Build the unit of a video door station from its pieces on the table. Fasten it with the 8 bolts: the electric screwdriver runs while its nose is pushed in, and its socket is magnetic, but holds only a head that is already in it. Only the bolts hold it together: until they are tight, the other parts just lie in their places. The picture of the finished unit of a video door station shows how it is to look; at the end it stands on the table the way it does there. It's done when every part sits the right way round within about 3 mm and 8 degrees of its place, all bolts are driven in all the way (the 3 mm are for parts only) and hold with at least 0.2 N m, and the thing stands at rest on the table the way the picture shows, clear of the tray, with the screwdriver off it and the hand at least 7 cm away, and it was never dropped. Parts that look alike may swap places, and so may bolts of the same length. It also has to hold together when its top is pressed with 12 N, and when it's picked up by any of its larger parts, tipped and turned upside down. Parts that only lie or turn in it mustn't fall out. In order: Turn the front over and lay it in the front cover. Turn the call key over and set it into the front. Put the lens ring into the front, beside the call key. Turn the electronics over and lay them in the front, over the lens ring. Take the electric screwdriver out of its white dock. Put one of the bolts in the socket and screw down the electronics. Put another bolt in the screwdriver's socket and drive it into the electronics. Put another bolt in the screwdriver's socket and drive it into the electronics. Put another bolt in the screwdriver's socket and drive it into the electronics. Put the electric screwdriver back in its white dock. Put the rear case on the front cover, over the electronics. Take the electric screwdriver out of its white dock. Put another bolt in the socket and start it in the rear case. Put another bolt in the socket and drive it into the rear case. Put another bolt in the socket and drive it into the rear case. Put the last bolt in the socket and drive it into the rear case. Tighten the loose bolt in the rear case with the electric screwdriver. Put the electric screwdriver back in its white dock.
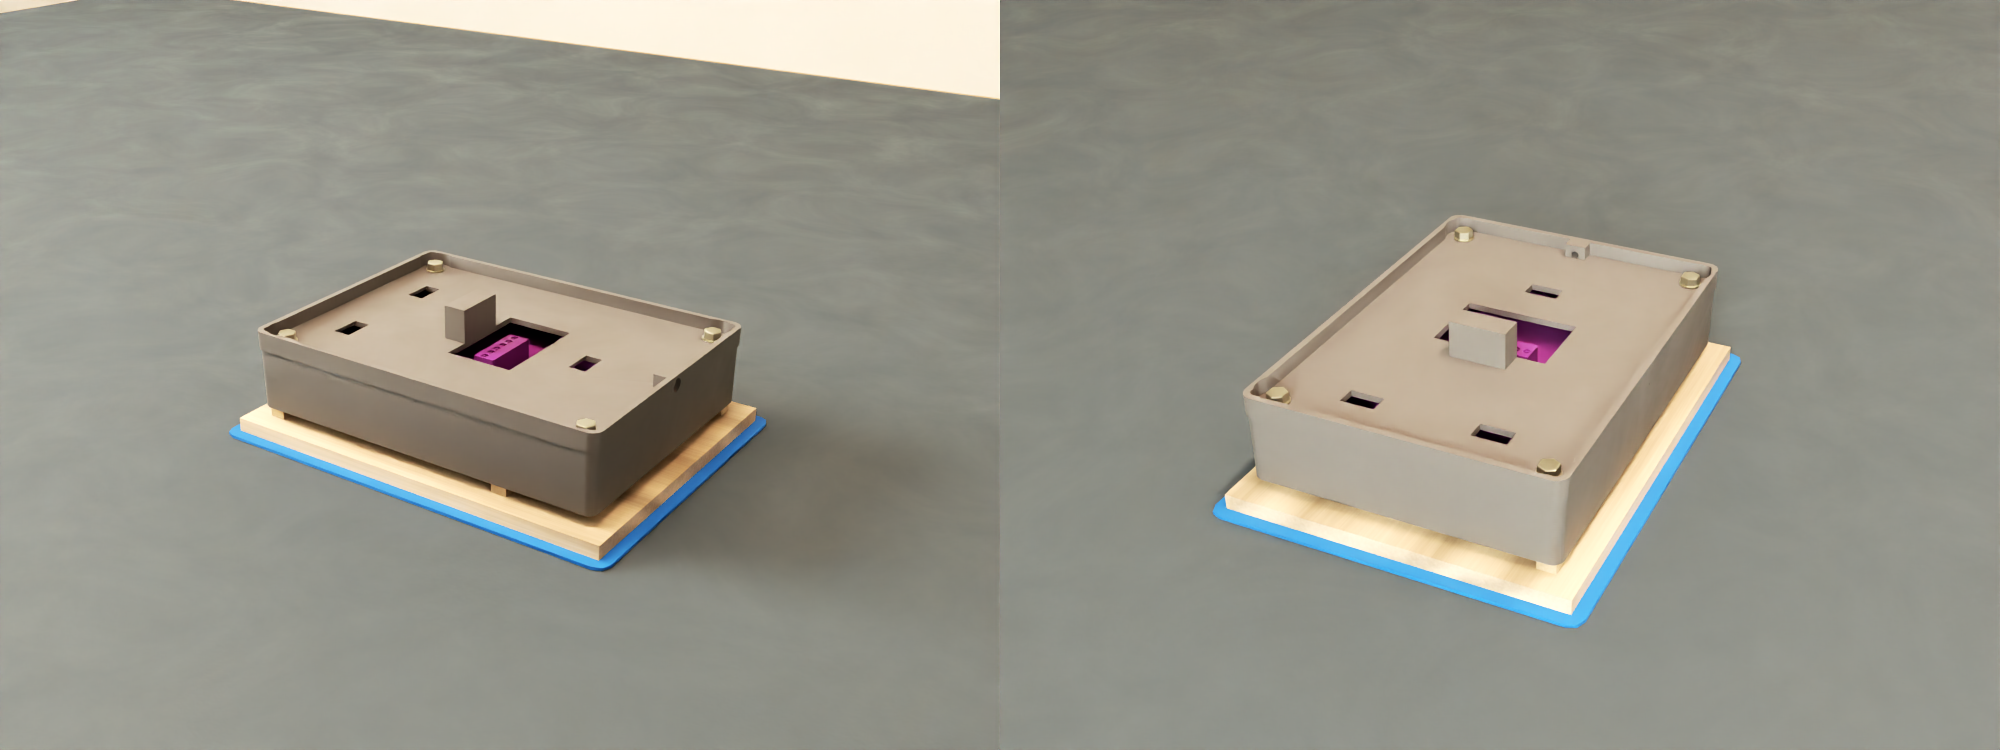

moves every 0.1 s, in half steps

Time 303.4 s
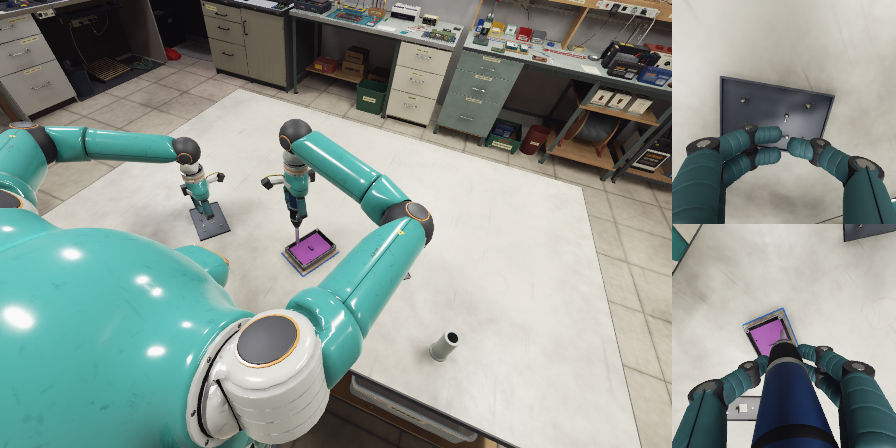C549 R485649389498600503461496592027t500478644i512522646m488522646e540600336 L411682411499600499561500421005t500512629i512490631m488490631e344607385

hold
hold
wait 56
R499498497 L500506500
R499500497 L500516500
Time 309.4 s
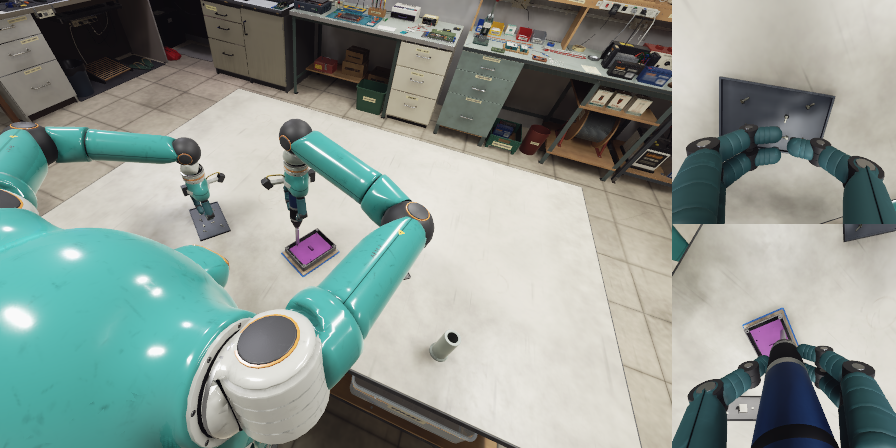C549 R485649389498600503461496592027t500478644i512522646m488522646e540600336 L411683411499600499561500421005t500512629i512490631m488490631e344608385

L501530498
R498498499 L501540498
L500540500503500499500
L502534501
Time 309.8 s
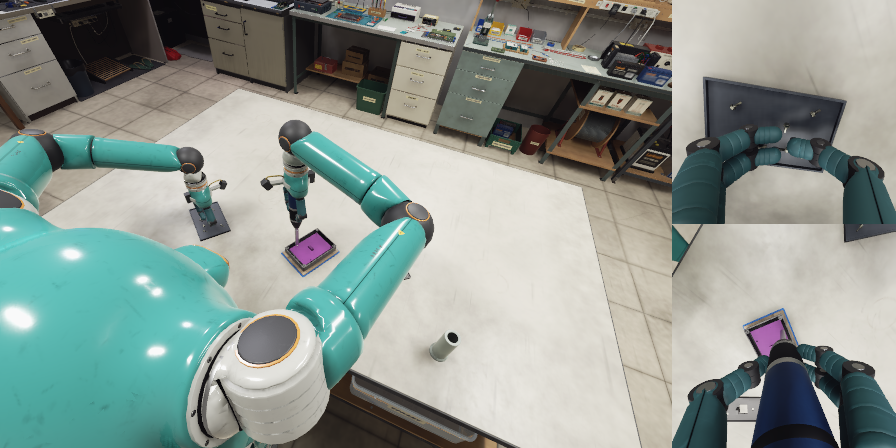C549 R485650389498600503461496592027t500478644i512522646m488522646e540601336 L412690411500600500561500421005t500512629i512490631m488490631e345612385

L501524498
L500514500
hold
hold
Lt500495500i500505500m500505500
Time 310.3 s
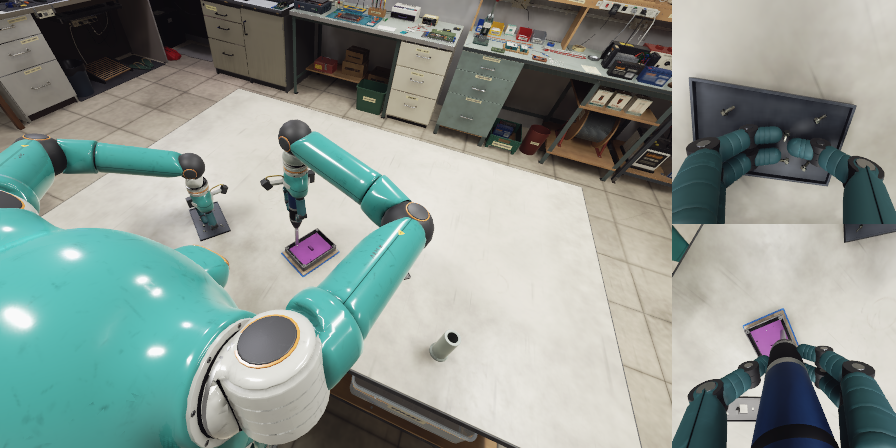C549 R485650389498600503461496592027t500478644i512522646m488522646e540601336 L412694411500600500561500421004t500512629i512490630m488490630e345614384

hold
Lt500495500i500505500m500505500
Lt500500499i500501500m500501500
Lt500498499i500502499m500502499
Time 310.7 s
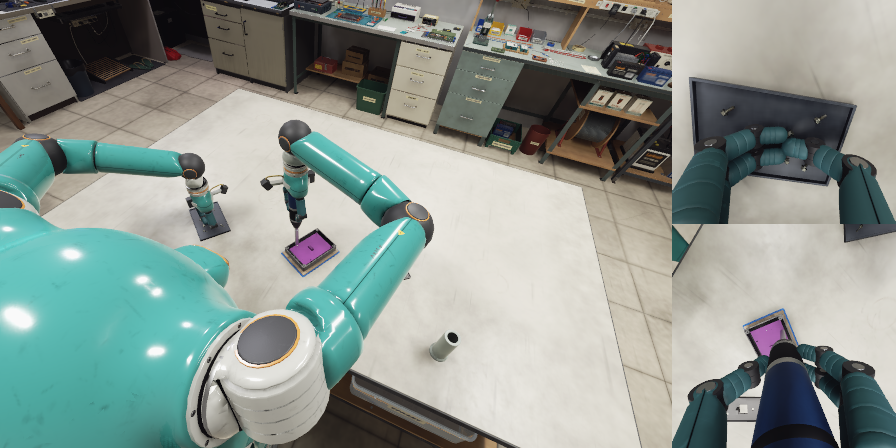C549 R485650389498600503461496592027t500478644i512522646m488522646e540601336 L412694411500600500561500421000t500507629i512495630m488495630e345614384

Lt500496498i500503498m500503498
hold
L500496500t500498499i500502499m500502499
L500488500m500501500
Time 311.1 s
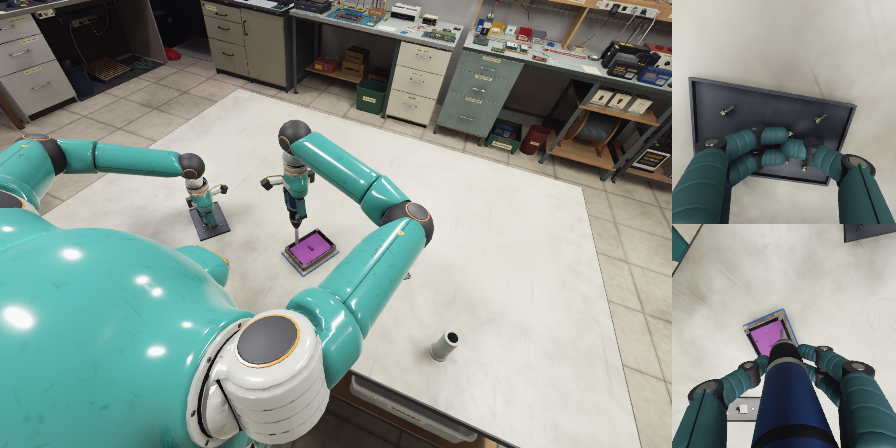C549 R485650389498600503461496592027t500478644i512522646m488522646e540601336 L412694411500600500561500421000t500505628i512496629m488496629e345614384

L500474500
L500466500
L500466500
L500476500
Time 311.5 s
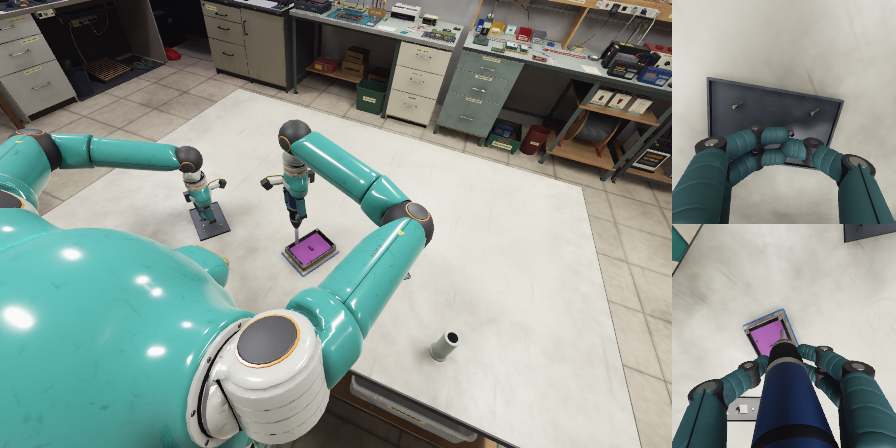C549 R485650389498600503461496592027t500478644i512522646m488522646e540601336 L412687411500600500561500421000t500505628i512496629m488496630e344611385

L500488500
hold
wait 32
R500498500
R500502500 L501492498
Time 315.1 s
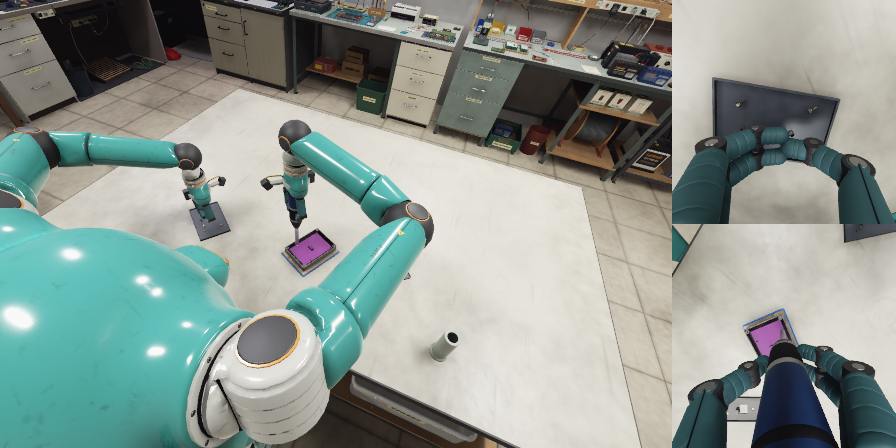C549 R485650389498600503461496592027t500478644i512522646m488522646e540601336 L412686411500600500561500421000t500505628i512496630m488496630e344610385

R500506500 L501482498498500499500
L509470499497500492500
R500500500 L520460498494502484500e489478500
L540450493488504471500
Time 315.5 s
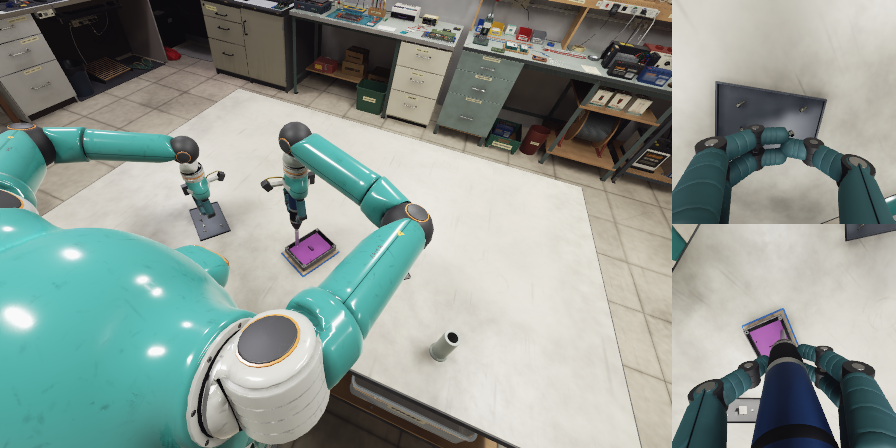C549 R485651389498600503461496592027t500478644i512522646m488522646e540601336 L414680410506600498560495421000t500505628i512496630m488496630e343607385

L557446489484504456500
L569448485481506447500
L575448486479508441500
L582448486478506439500
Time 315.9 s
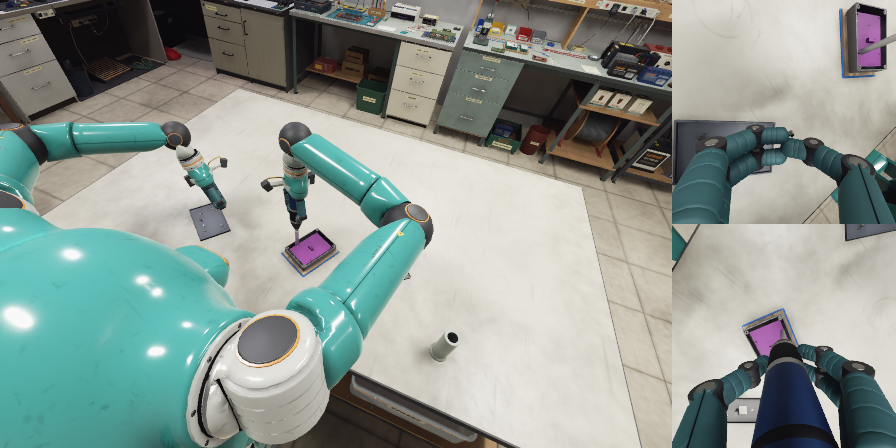C549 R485651389498600503461496592027t500478644i512522646m488522646e540601336 L429668407541590483549463421000t500505628i512496630m488496630e339608383

L582446486478506439500
L580450486480506440500
L577454487483504441500
L573464485486502451500
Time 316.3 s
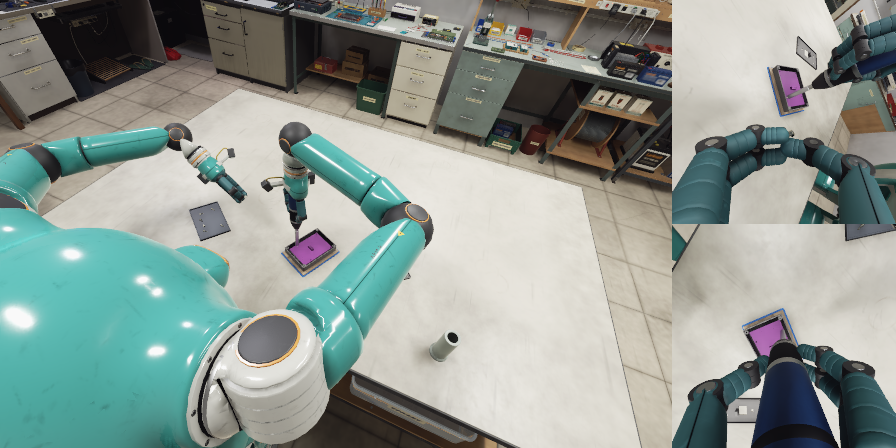C549 R485651389498600503461496592027t500478644i512522646m488522646e540601336 L448656404574560469522435427000t500505628i512496629m488496630e342620380

L567476485489502463500
L554492484492502477500
L543502485496500490500
L529506488
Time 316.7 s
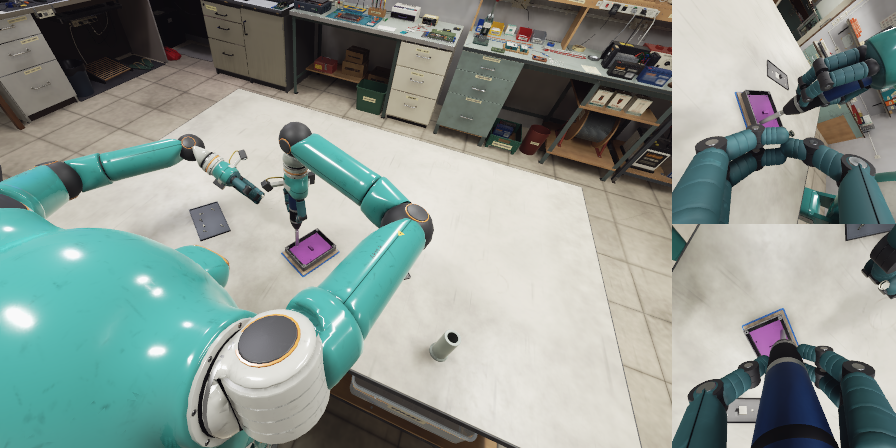C549 R485651389498600503461496592027t500478644i512522646m488522646e540601336 L460653401583543465508428431000t500505628i512496629m488496630e349628380

L518506492501500498500
L510504498
L503502499
hold
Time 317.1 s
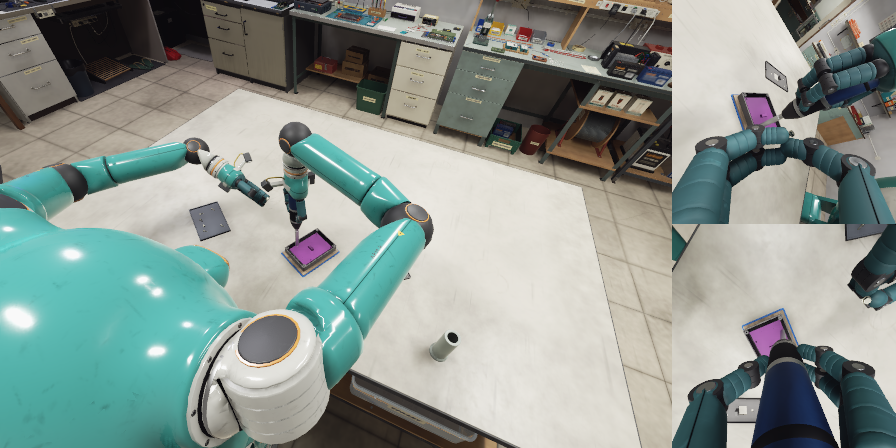C549 R485651389498600503461496592027t500478644i512522646m488522646e540601336 L463654400584542466508428431000t500505628i512496629m488496630e351630380

hold
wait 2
R500504500
R500510500
R500514500
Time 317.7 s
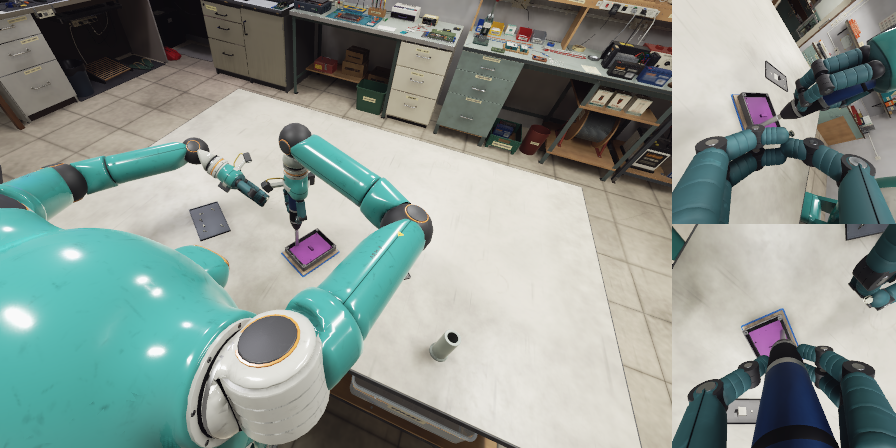C549 R485652389498600504461496592027t500478644i512522646m488522646e540602336 L463654400584542466508428431000t500505628i512496629m488496630e350630380

R501516498
Rm500475490
Rt500529487
hold
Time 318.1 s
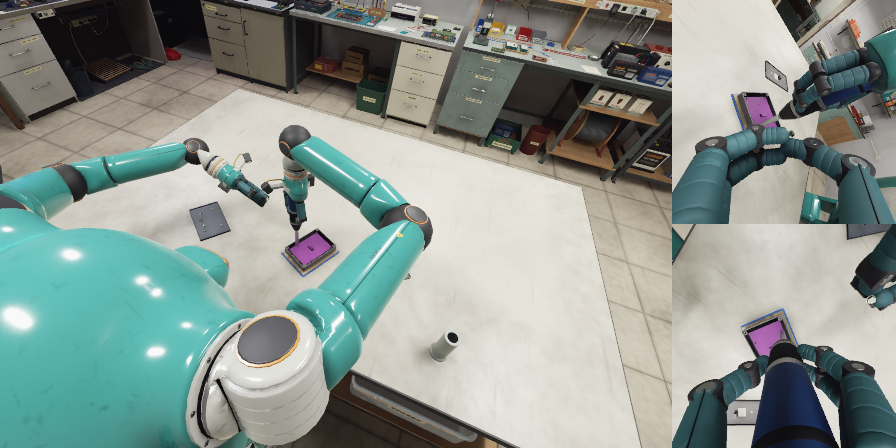C549 R485653389498600504461496592027t500478644i512522646m488522646e540602336 L463654400584542466508428431000t500505628i512496629m488496630e350630380

hold
hold
hold
R500508500
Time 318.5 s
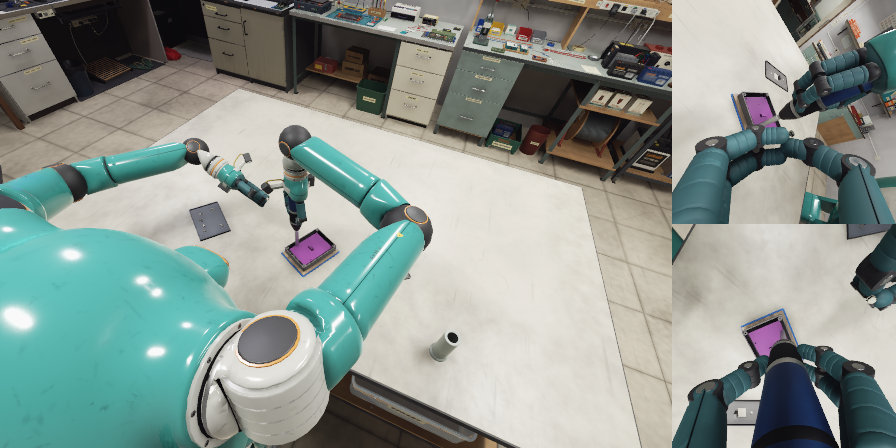C549 R485653389498600504461496592027t500478644i512522646m488522646e540602336 L463654400584542466508428431000t500505628i512496629m488496630e350630380

hold
hold
hold
hold
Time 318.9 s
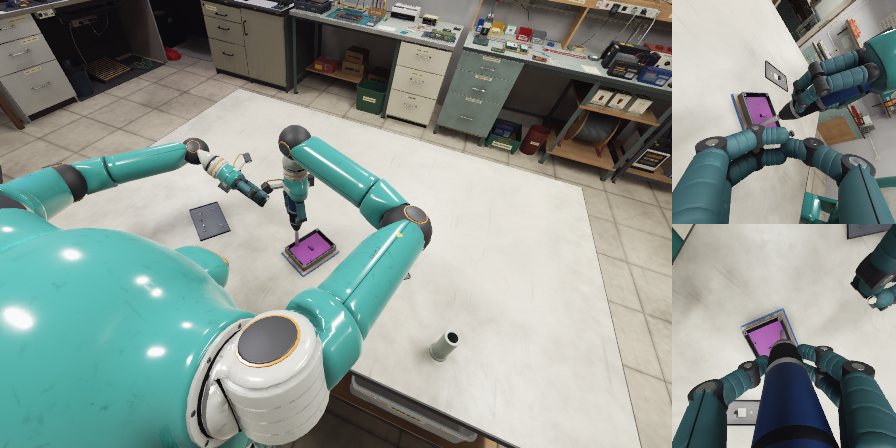C549 R485653389498600504461496592027t500478644i512521646m488521646e540602336 L463654400584542466508428431000t500505628i512496629m488496630e350630380

hold
hold
hold
hold
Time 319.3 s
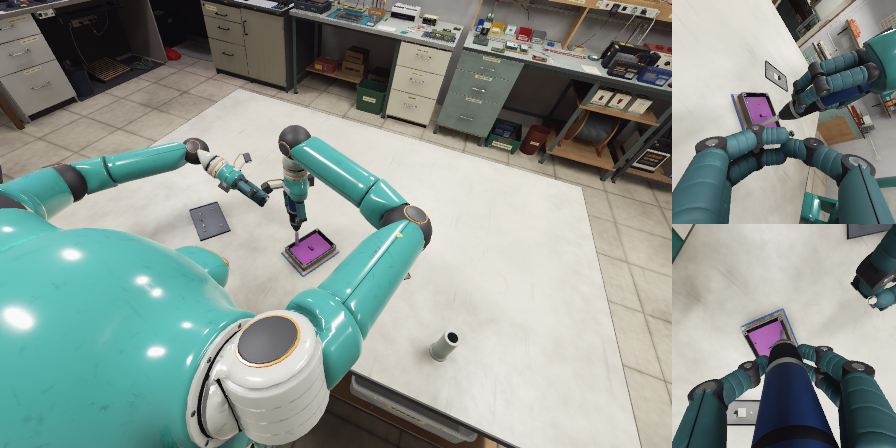C549 R485653389498600504461496592027t500478644i512521646m488521646e540602336 L463654400584542466508428431000t500505628i512496629m488496630e350630380

hold
hold
R501508498
hold
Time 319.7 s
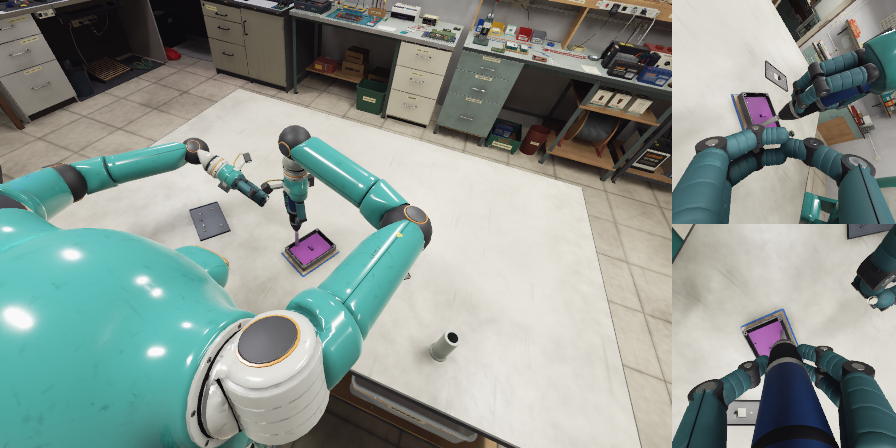C549 R485653389498600504461496592027t500478644i512521646m488522646e540602336 L463654400584542466508428431000t500505628i512496629m488496630e350630380

hold
hold
hold
R502508501
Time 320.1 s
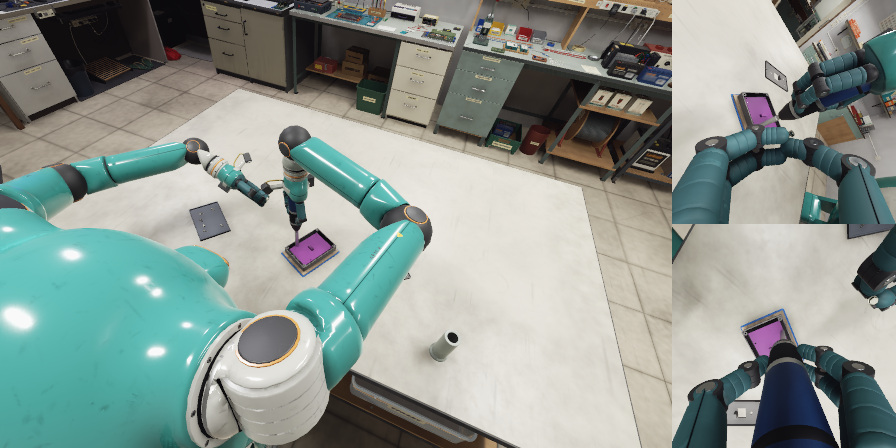C549 R485653389498600504461496592027t500478644i512521646m488521646e540603336 L463654400584542466508428431000t500505628i512496629m488496630e350630380

hold
R501508498
hold
hold
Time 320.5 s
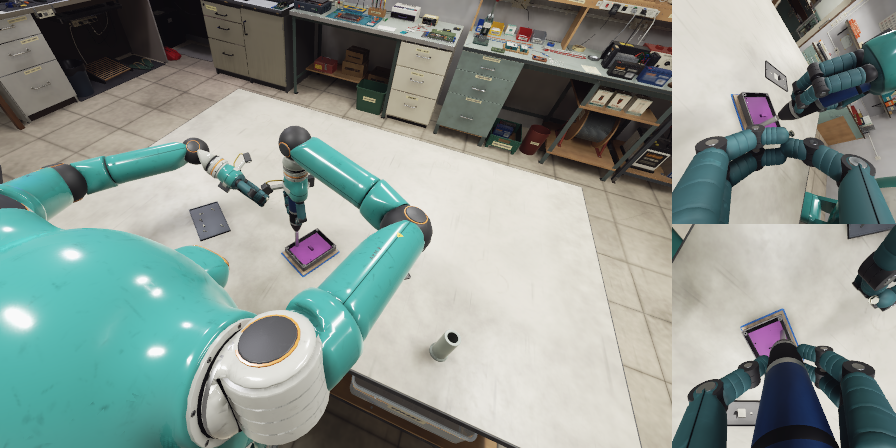C549 R485653389498600504461496592027t500478644i512521646m488522646e540603336 L463654400584542466508428431000t500505628i512496629m488496630e350630380

hold
R500508500
hold
hold
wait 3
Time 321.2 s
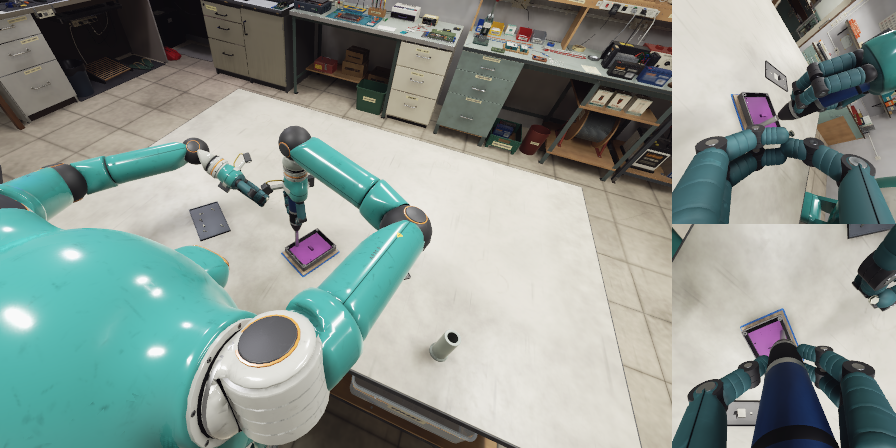C549 R485653389498600504461496592027t500478644i512521646m488522646e540603336 L463654400584542466508428431000t500505628i512496629m488496630e350630380

R501508498
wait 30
R500506500
R500494500
R503480499499498502500
R504458502503492508500
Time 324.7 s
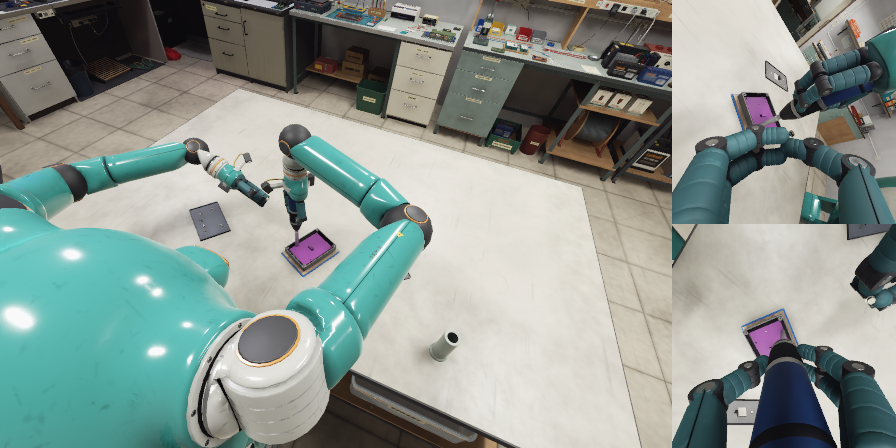C549 R485652389498600503461496592027t500477645i512521646m488521646e540602336 L463654400584542466508428431000t500505628i512496629m488496630e350630380

R505430504507488514500t500530486
R508416508511482520500
R512410512514474528500
R514408514519470532500
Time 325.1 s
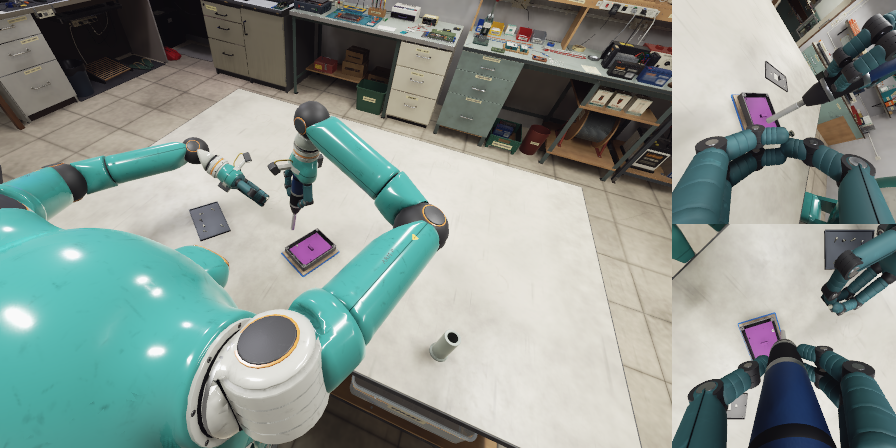C549 R486635391482598510450482585027t500477645i512521646m488521646e546597332 L463654400584542466508428431000t500505628i512496629m488496630e350630380

R513416516519472532500
R502430516517476527500
R489448515514482519500
R479468515509490510500
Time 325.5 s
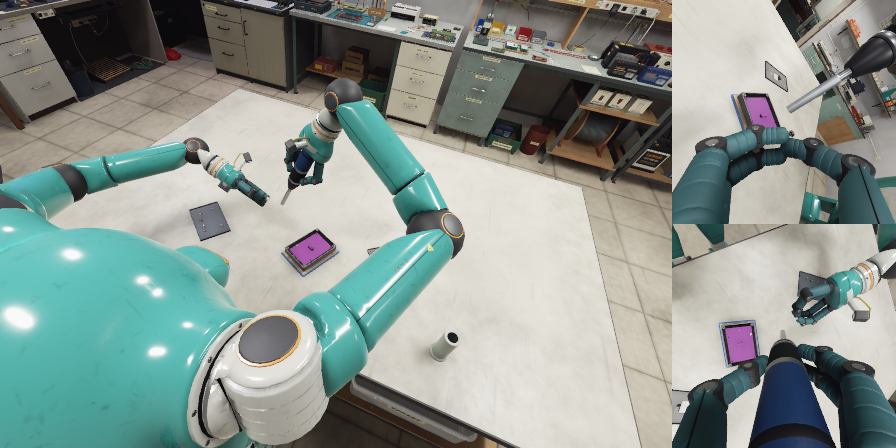C549 R486620394461591517441461571027t500477645i512521646m488521646e550596329 L463654400584542466508428431000t500505628i512496629m488496630e350630380

R475482513504496506500
R477492508
R484496506
hold
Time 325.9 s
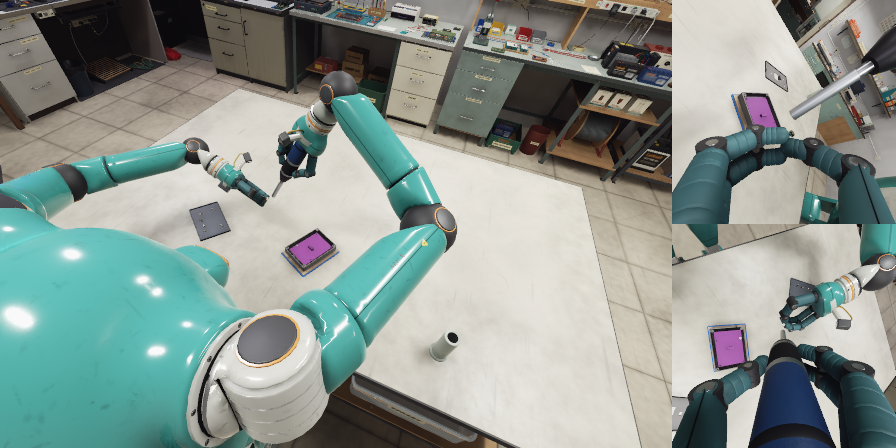C549 R481617397458589518441459569027t500477645i512521646m488521646e547595332 L463654400584542466508428431000t500505628i512496629m488496630e350630380

hold
hold
hold
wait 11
R496498498 L500502500497500492500
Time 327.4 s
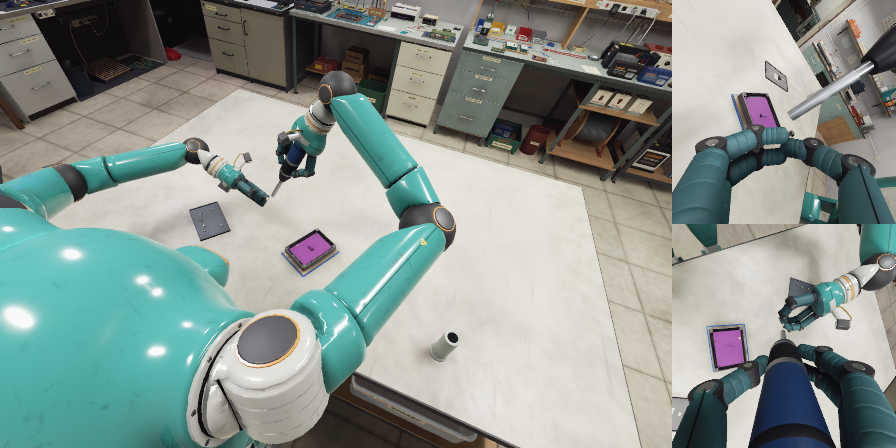C549 R481617397458589518441459569027t500477645i512521646m488521646e547595332 L463654400584542466508428431000t500505628i512496629m488496630e350630380

R493498497 L500502500492500482500
R487498495 L498504499488500471500
R484496491 L498504499488500467500
R484496491 L500504500487500469500
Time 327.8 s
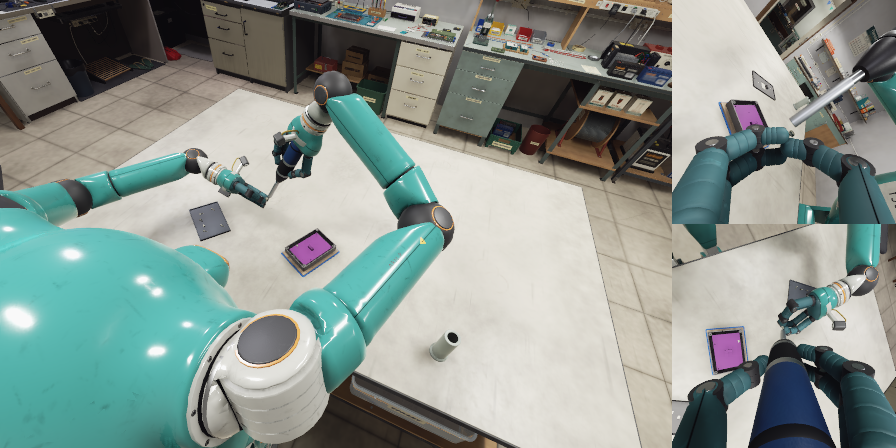C549 R479617396458589518441459569027t500477645i512521646m488521646e546596332 L463654400590523463494423436000t500505628i512496629m488496630e352639374

R490496494 L500502500487498473500
R494496498 L500500500492498482500e508520486
hold
hold
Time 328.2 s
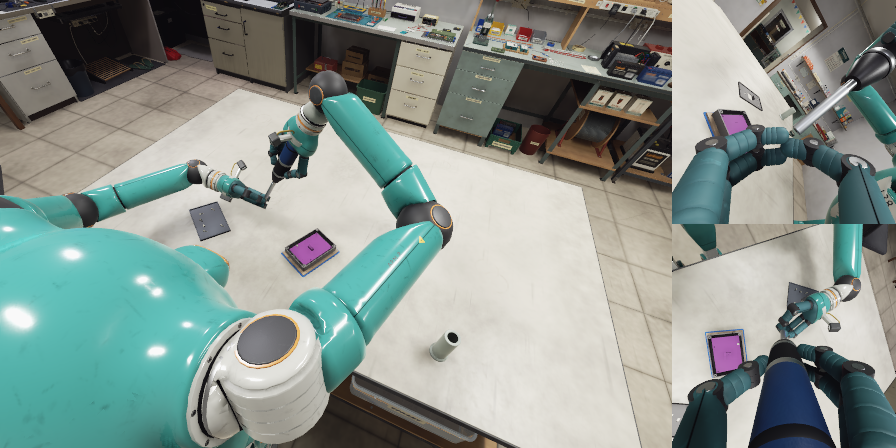C549 R477617395459589518441459569027t500477645i512521646m488521646e546595333 L463654400592508463483421441000t500505628i512496629m488496630e354644371

hold
hold
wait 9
R501500498
L500498500
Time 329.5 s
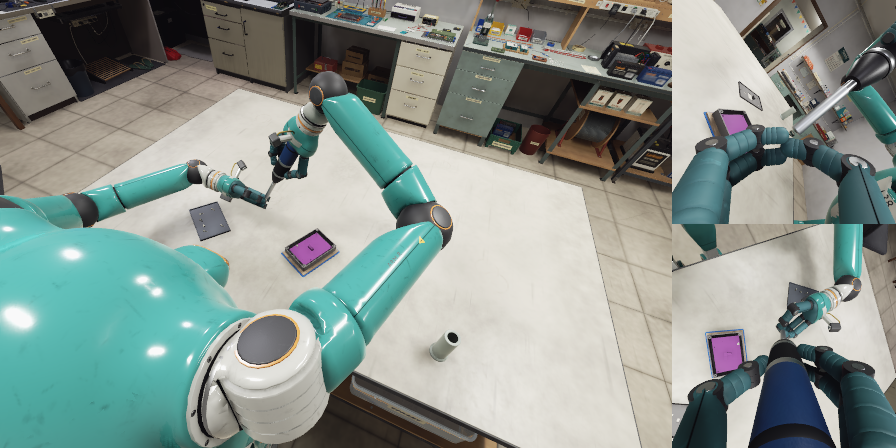C549 R477617395458589518441459569027t500477645i512521646m488521646e546596333 L463654400592509463483421441000t500505628i512496629m488496630e354644371

R500502500
hold
R500500500 L500500500502502510500
L500498500509500521500m500502499
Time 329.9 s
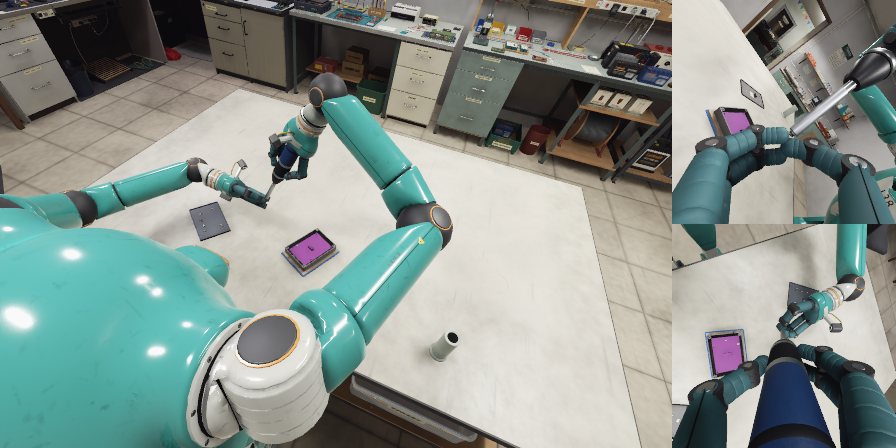C549 R477618395458589518441459569027t500477645i512521646m488521646e546596332 L463654400592514462487421440000t500505628i512496629m488496630e353643372

L500494500513500527500
L501496498512500529500
Rm500476490 L501496498510500528500i500501500
L501496498510500528500
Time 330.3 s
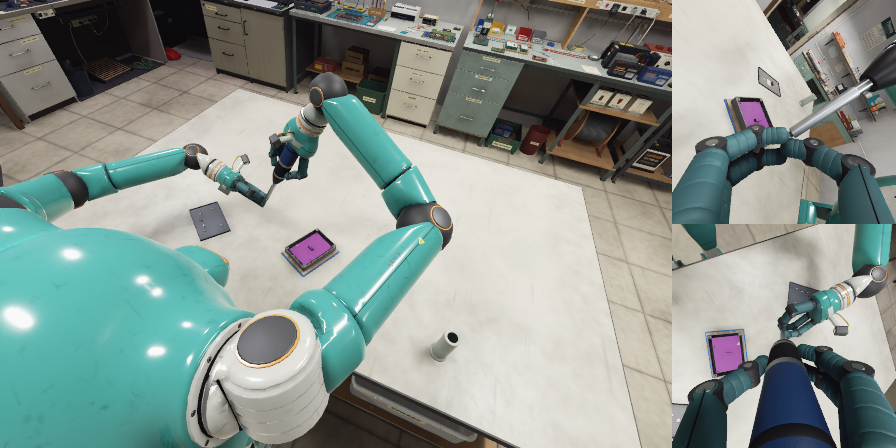C549 R477618395459589518441459569027t500477645i512521646m488521646e546596332 L463654400586536465504426433000t500505628i512496629m488496630e350633378

R500500500492520503500 L500496500509500521500
R501500498479548509500
R501500498473564513500
R501498498470568514500
